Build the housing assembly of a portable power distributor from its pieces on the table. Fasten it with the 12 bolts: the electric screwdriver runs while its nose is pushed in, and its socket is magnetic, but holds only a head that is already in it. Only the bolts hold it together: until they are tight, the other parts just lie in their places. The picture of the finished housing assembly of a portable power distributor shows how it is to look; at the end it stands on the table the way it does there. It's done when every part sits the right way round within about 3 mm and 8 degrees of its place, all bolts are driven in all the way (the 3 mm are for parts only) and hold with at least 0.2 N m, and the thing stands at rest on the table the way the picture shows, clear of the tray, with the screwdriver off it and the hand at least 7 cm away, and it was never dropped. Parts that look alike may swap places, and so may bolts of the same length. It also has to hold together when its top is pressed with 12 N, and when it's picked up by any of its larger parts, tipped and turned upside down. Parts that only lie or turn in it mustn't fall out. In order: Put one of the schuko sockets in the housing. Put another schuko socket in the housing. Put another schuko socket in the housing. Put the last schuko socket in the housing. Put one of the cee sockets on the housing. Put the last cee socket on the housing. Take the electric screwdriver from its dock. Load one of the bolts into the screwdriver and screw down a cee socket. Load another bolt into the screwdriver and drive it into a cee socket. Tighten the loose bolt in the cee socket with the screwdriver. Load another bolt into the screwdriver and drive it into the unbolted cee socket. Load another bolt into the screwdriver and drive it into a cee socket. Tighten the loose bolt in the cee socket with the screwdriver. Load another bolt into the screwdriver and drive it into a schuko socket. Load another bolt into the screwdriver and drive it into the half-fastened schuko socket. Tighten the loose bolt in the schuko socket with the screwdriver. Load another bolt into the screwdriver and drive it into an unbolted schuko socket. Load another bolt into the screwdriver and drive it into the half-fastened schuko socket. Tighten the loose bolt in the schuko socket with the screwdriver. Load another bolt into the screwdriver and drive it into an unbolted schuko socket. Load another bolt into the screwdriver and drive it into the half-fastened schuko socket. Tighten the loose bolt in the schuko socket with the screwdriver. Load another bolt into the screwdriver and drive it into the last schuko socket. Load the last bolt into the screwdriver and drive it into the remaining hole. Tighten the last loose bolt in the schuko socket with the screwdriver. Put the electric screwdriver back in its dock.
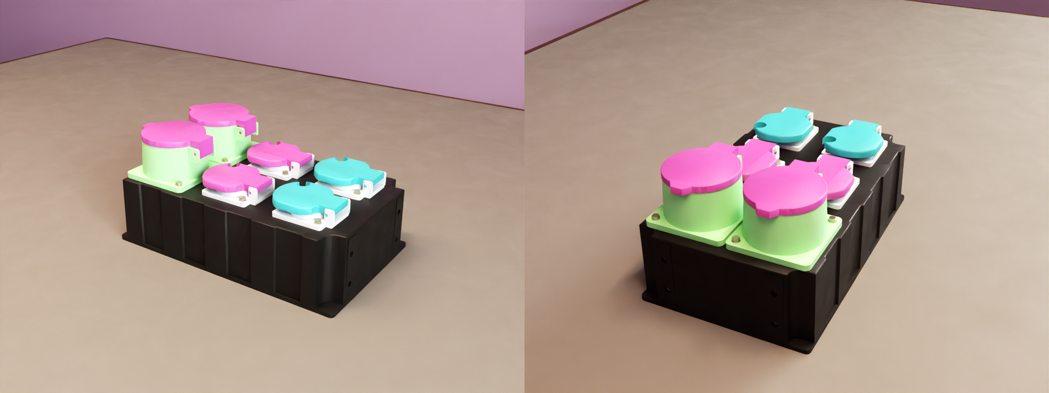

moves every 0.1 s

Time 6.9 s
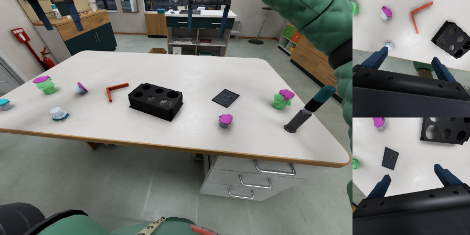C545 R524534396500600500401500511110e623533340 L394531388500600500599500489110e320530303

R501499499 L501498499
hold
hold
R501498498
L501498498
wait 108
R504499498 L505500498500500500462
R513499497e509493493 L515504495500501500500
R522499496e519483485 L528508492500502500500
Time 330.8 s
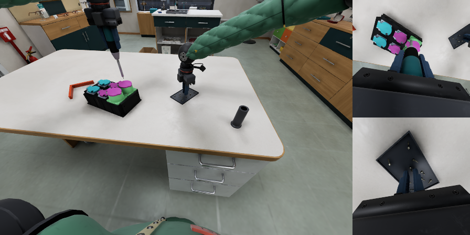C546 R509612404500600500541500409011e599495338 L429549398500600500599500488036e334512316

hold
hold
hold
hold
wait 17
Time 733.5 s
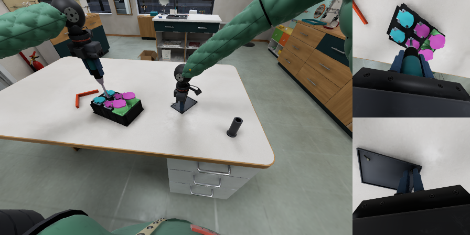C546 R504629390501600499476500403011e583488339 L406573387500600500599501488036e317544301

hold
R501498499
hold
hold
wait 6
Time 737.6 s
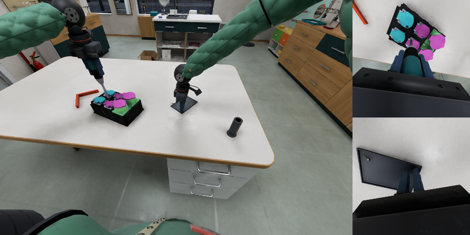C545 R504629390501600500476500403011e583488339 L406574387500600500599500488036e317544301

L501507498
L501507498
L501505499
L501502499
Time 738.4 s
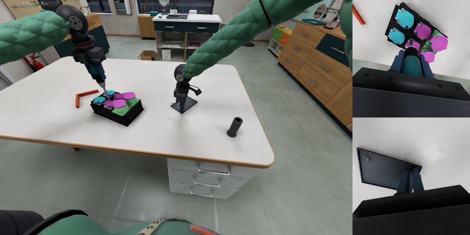C546 R504629390501600500476500403011e583488339 L406579387500600500599500488036e317546300

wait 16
L501498498
L501499498
L501500499
L501502499
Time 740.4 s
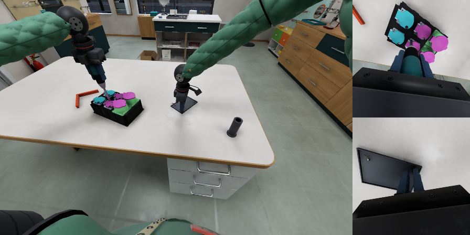C545 R504629390501600500476500403011e583488339 L406580387500600501599500488036e317546300

L501503499
L501503499
L501504499
L501503500
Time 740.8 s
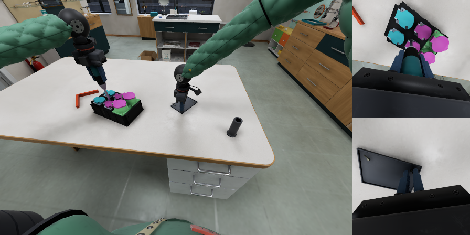C545 R504629390501600500476500403011e583488339 L406581387499600501599501488036e317547301

hold
hold
L500502499
L500502498
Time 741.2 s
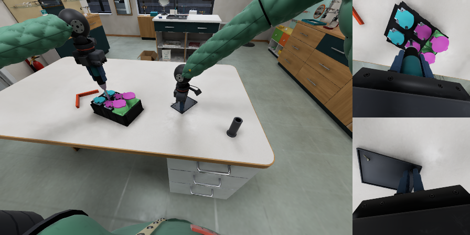C545 R504629390501600500476500403011e583488339 L406581387500600500599500488036e317547301

hold
L501501498
hold
L502501499
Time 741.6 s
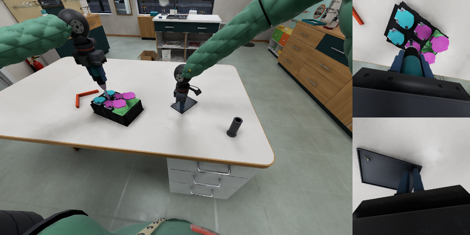C545 R504629390501600500476500403011e583488339 L406581387500600501599501488036e317547300

hold
hold
L501500499
L500499499
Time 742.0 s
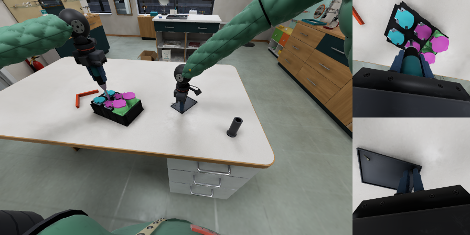C545 R504629390501600500476500403011e583488339 L406581387499600500599501488036e317547301

L501498499
hold
L501499498
hold
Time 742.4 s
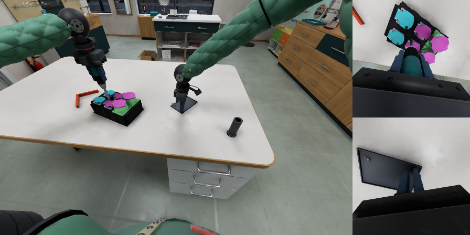C545 R504629390501600500476500403011e583488339 L406581387499600501599501488036e317547301

hold
hold
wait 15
L501501499
L501502499
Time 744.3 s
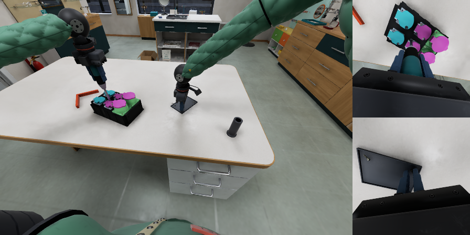C545 R504629390501600500476500403011e583488339 L406581387499600501599501488036e317547300

L501502499
L501502499
L501503499
hold
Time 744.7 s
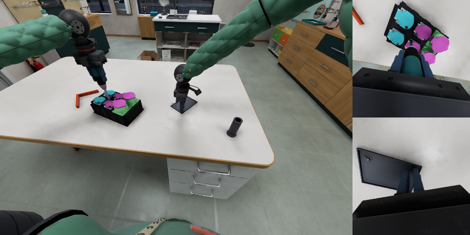C545 R504629390501600500476500403011e583488339 L406582387499600501599501488036e317547301

L501502499
L501502499
L501503499
hold
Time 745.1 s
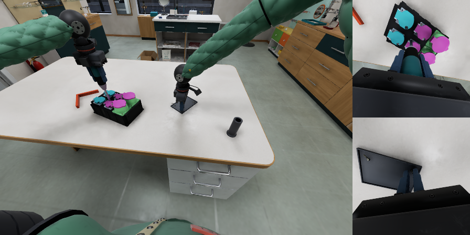C545 R504629390501600500476500403011e583488339 L406582387499600501599501488036e317547301

L501503499
hold
hold
L501503499
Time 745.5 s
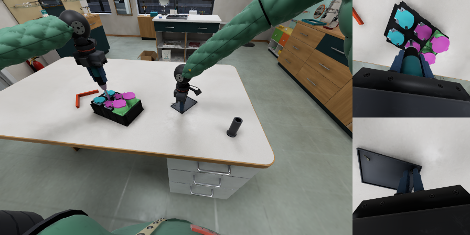C545 R504629390501600500476500403011e583488339 L406582387499600500599501488036e317547301

hold
L501504498
hold
L501503499
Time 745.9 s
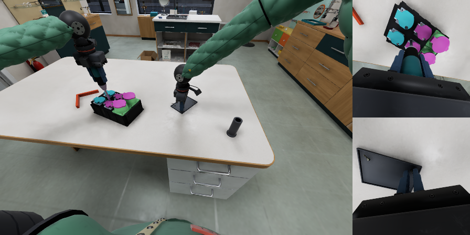C545 R504629390501600500476500403011e583488339 L406582387499600501599501488036e317547301

hold
L501503499
hold
hold
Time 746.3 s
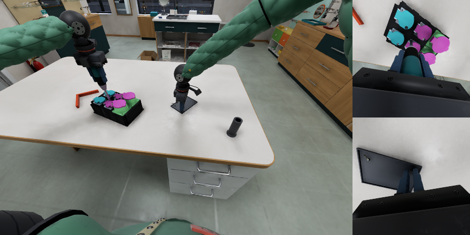C545 R504629390501600500476500403011e583488339 L406582387499600501599501488036e317547301

L501503499
hold
L501504499
hold
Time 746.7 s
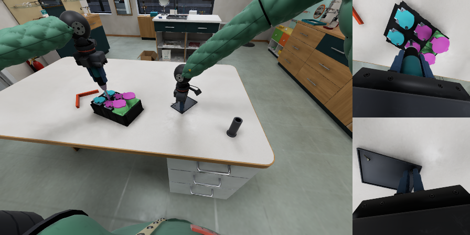C545 R504629390501600500476500403011e583488339 L406582387499600501599501489036e317547301

L501503498
hold
hold
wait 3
Le509565516
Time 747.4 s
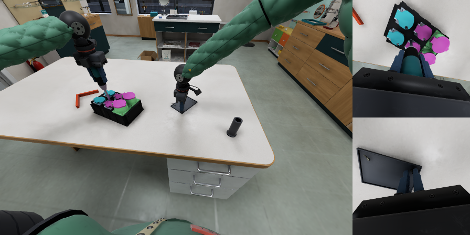C545 R504629390501600500476500403011e583488339 L406582387499600501599501488036e317547301

Re498507504
L500503499e508553512
L499506499
L499506498
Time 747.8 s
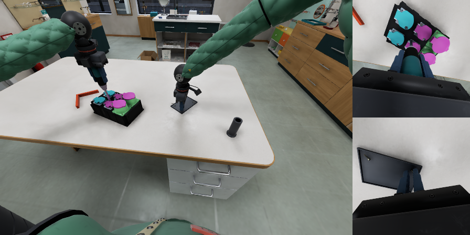C545 R504629391501600500476500403011e582488339 L406582387498600500599502488036e319561304

hold
hold
hold
hold
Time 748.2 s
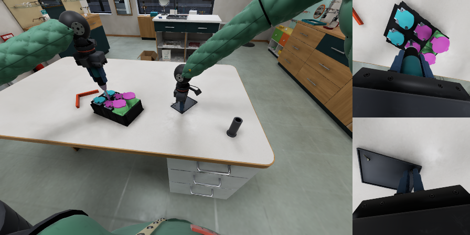C545 R504629390501600500476500403011e582488339 L406582387500600501599501488036e319563304

hold
hold
hold
hold
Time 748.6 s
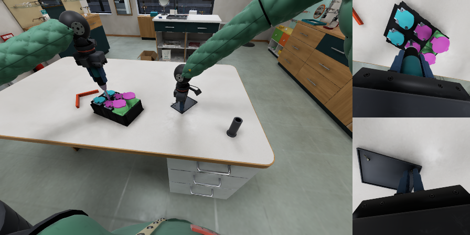C545 R504629390501600500476500403011e582488339 L406582387500600501599501488036e319563304

hold
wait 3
L501496497
L502483495
L505476488
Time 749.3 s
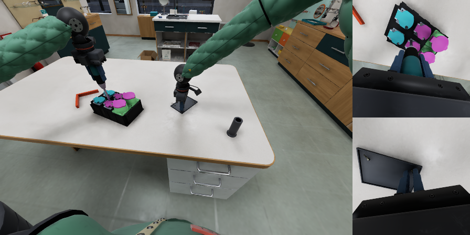C546 R504629390501600500476500403011e583488339 L406579386499600501599501488036e319562303

L510476477
L512485470
L510495473
L507502480
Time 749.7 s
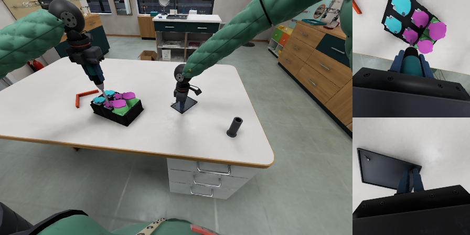C545 R504629390501600500476500403011e583487339 L410575376499600501599501488036e318560302

L504505490
L502504496
hold
hold
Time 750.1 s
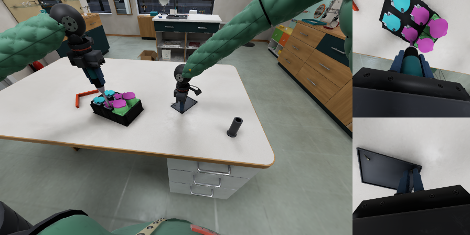C546 R504629390501600500476500403011e583488339 L411577374500600500599500488036e317561300

hold
hold
hold
hold
hold
hold
hold
hold
L501497499
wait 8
L501499499
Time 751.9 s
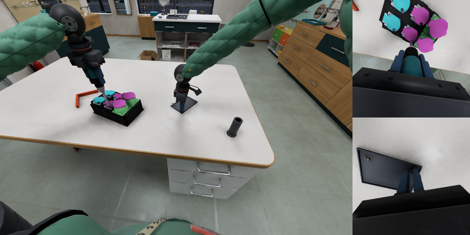C545 R504629390501600500476500403011e583488339 L411577374500600500599500488036e317561300

L501503499
L501506499
L501504500
L501501500
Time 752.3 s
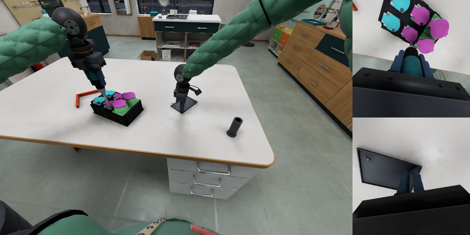C545 R504629390501600500476500403011e583488339 L411579375500600500599500488036e317561300

L500501499
hold
L500501498500500500504
L501498497
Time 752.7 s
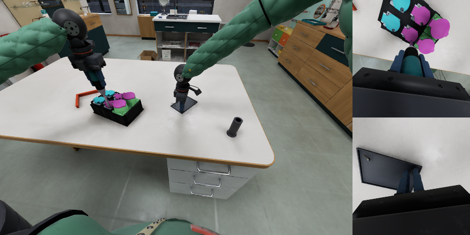C545 R504629390501600500476500403011e583488339 L410580374500600500599500488036e316562300

L502498497
L503498498
L503498499
L502498500
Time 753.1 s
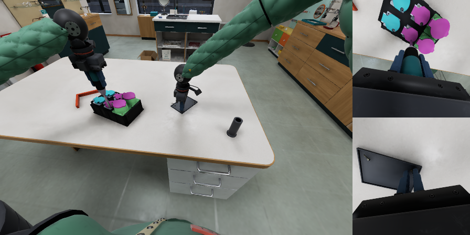C545 R504629390501600500476500403011e583488339 L411580374499600501599501488036e317562300

L501498501
L500499500
hold
L501500497
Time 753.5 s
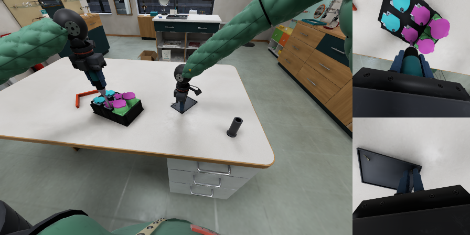C545 R504629390501600500476500403011e583488339 L411580375499600500599501488036e317562300

L501502497
L501503498
hold
L501502499
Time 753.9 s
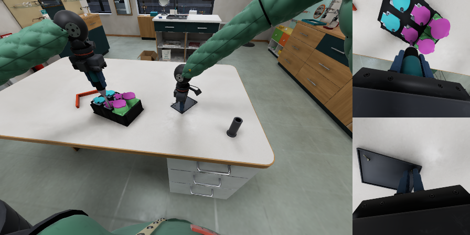C545 R504629390501600500476500403011e583488339 L411581374499600500599501488036e316562300

hold
L501499498
L501497498
L501497499
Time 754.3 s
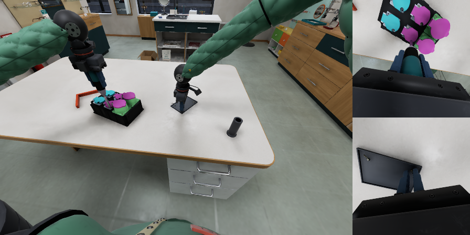C545 R504629390501600500476500403011e583488339 L411581374499600501599501488036e317562300

L501498499
hold
hold
hold
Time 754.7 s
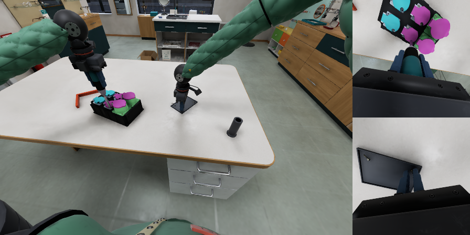C545 R504629390501600500476500403011e583488339 L411581374499600500599501488036e317562300

hold
hold
hold
hold
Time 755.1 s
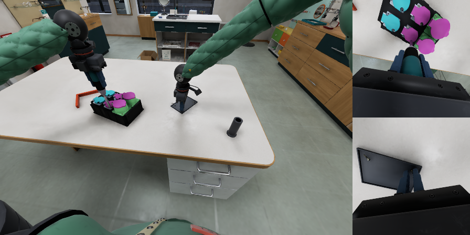C545 R504629390501600500476500403011e583488339 L411581374499600500599501488036e317562300

hold
hold
hold
hold
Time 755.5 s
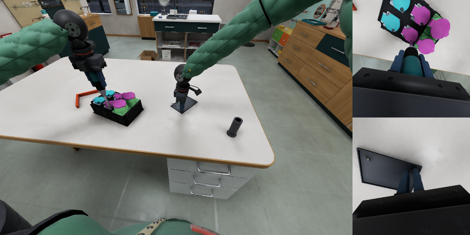C545 R504629390501600500476500403011e583488339 L411581374499600500599501488036e317562300

hold
hold
hold
hold
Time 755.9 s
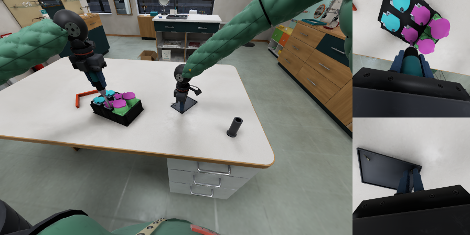C545 R504629390501600500476500403011e583488339 L411581374499600500599501488036e317562300

hold
hold
hold
hold
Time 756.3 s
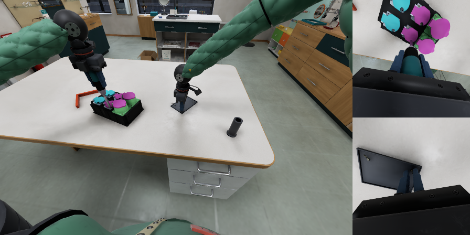C545 R504629390501600500476500403011e583488339 L411581374499600500599501488036e317562300

L501499498
L501501498
L501503499
hold
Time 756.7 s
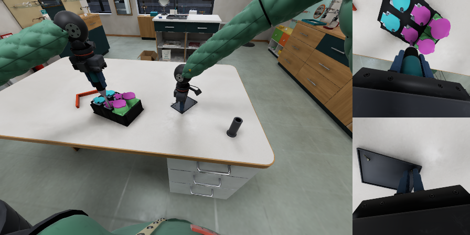C545 R504629390501600500476500403011e583488339 L411581374499600501599501488036e316562300

L501502499
hold
L501502498
L501503498
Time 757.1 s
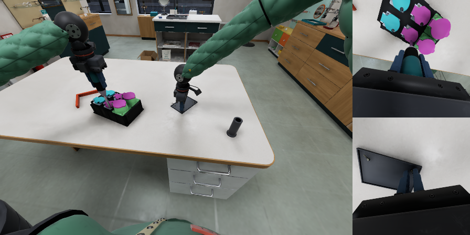C545 R504629390501600500476500403011e583488339 L410582374499600501599501488036e316562300

hold
L501502499
hold
L501503499
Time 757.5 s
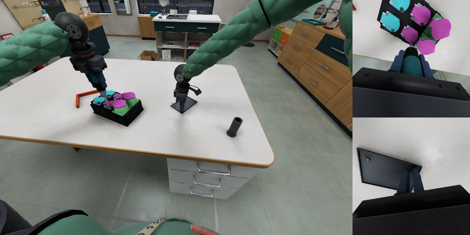C545 R504629390501600500476500403011e582488339 L410582375499600501599501488036e316562300

hold
hold
hold
L501503499
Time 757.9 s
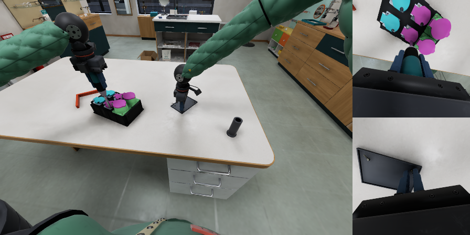C545 R504629390501600500476500403011e582488339 L410582375499600500599501488036e316562300

hold
hold
L501503498
hold
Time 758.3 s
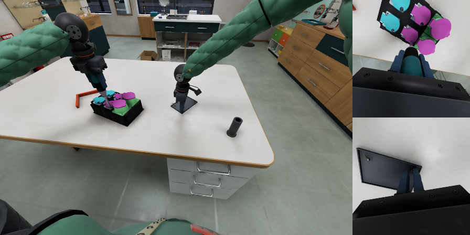C545 R504629390501600500476500403011e582488339 L410582374499600501599501488036e316562300

hold
L501503499
hold
hold
